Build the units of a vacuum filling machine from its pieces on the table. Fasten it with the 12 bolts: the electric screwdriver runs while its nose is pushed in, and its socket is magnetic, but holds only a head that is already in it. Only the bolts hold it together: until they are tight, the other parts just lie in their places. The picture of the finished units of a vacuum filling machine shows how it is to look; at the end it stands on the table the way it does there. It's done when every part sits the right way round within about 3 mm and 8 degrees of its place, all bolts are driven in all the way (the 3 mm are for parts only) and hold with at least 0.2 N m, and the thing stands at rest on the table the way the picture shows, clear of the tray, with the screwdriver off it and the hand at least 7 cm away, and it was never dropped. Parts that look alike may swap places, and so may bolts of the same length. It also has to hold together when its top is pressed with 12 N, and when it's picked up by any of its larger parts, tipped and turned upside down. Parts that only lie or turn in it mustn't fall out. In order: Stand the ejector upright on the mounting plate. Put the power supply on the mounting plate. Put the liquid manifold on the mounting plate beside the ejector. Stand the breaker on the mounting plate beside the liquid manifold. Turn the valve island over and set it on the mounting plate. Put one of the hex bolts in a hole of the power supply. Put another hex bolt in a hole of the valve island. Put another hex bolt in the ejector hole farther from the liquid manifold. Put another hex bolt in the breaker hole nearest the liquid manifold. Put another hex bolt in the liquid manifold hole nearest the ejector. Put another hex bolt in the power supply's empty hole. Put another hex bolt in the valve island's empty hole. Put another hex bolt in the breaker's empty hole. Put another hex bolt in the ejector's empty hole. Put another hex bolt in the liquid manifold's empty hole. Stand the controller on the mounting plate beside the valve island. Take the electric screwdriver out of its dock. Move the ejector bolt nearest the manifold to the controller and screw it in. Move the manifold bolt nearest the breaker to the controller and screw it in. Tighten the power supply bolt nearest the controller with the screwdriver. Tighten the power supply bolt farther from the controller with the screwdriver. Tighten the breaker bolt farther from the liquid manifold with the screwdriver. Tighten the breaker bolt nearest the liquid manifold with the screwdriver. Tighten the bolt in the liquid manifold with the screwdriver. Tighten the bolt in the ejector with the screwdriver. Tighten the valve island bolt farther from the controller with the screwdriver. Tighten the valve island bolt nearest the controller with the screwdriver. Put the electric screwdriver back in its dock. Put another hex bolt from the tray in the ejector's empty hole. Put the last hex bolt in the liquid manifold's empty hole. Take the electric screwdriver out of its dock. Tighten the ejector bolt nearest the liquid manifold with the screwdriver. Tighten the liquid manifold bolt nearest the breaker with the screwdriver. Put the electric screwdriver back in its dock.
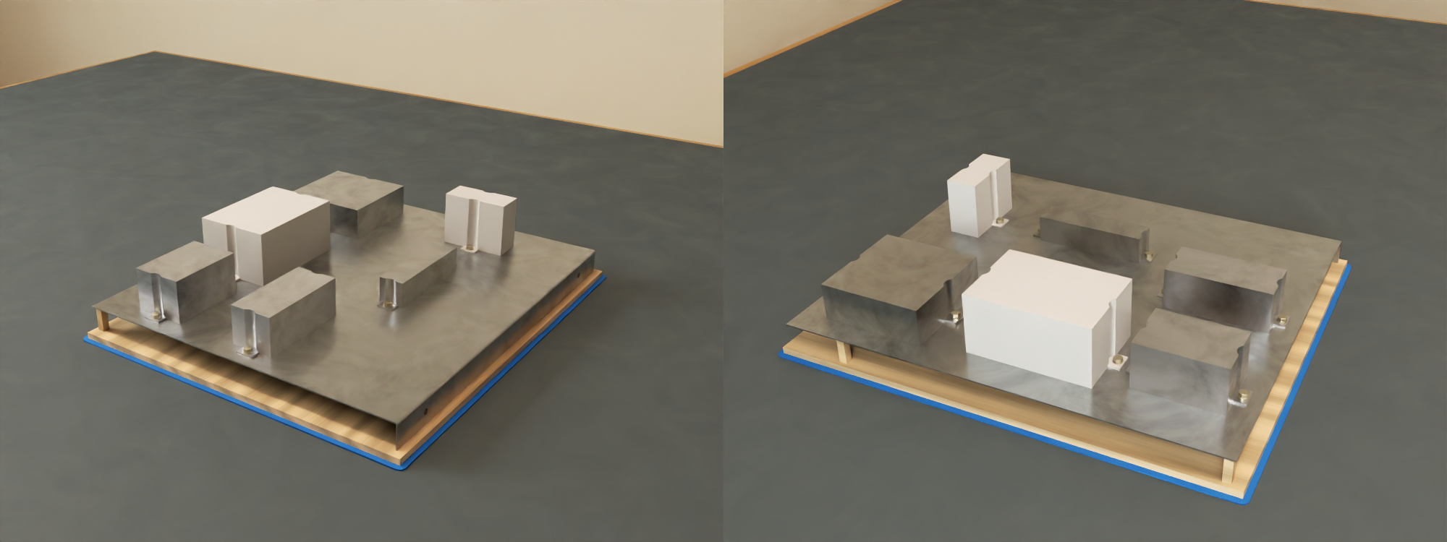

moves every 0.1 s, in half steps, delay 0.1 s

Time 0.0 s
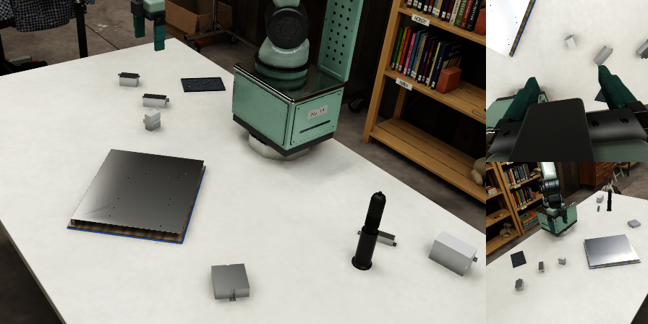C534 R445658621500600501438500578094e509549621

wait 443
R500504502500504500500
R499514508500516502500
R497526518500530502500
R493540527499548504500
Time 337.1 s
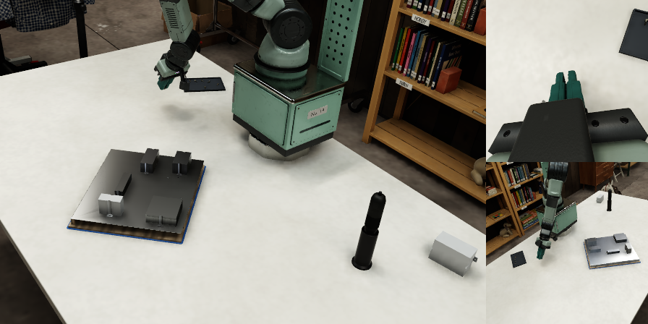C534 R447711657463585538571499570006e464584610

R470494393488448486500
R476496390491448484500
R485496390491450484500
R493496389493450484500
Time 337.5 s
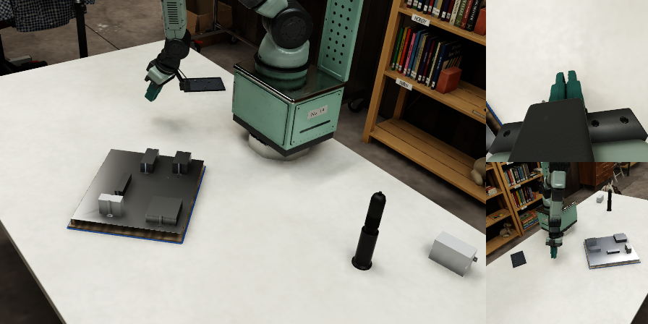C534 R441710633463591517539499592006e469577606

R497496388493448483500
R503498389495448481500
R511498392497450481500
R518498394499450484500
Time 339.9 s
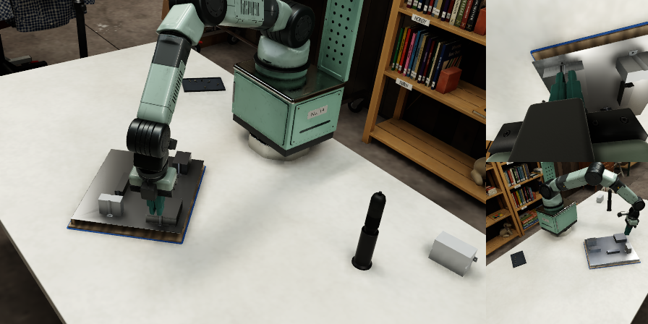C534 R465715503503598521401500515006e483608553

R503538492500496500500
R500528500
hold
hold
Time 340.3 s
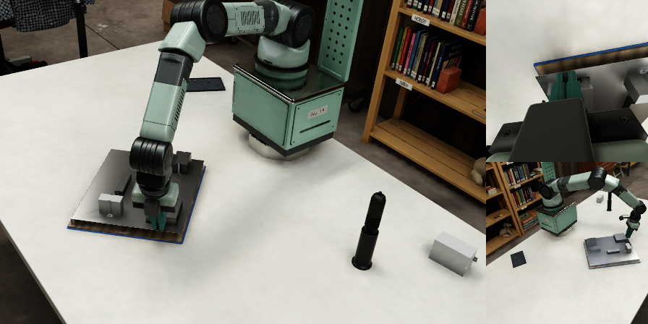C534 R465721502503598521401500513006e483613551

hold
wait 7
R502502502
R501506504
R501506504
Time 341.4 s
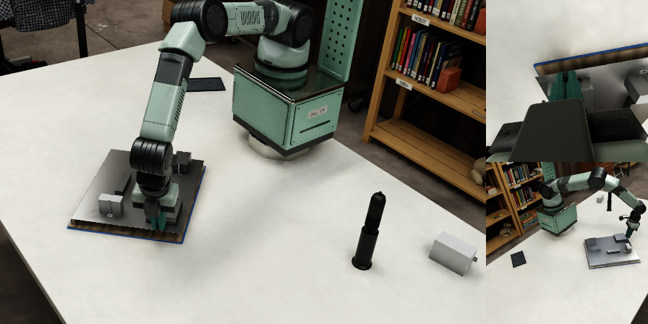C534 R465721502503598521401500513006e483613551

R501506504
hold
hold
hold
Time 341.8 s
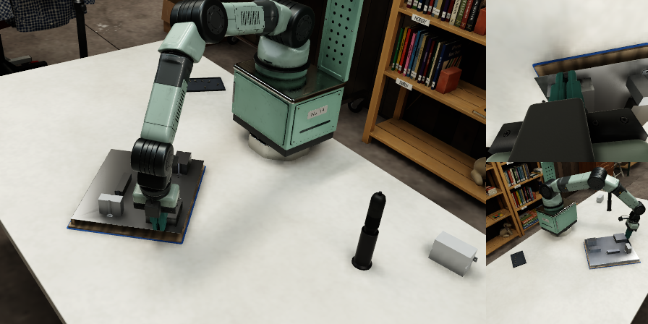C534 R466722503503598521401500513006e483613552

hold
hold
hold
hold
hold
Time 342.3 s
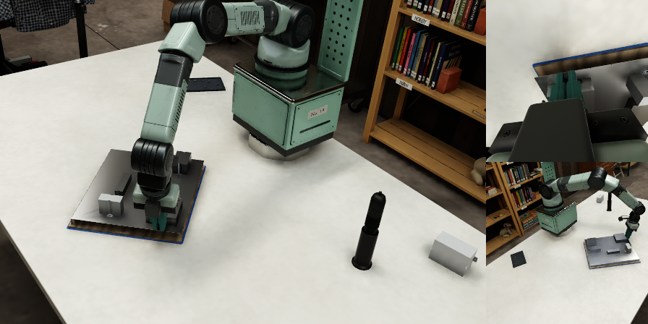C534 R465722503503598521401500513006e483613552

R498502500
R498502498
R500502498
R502504500
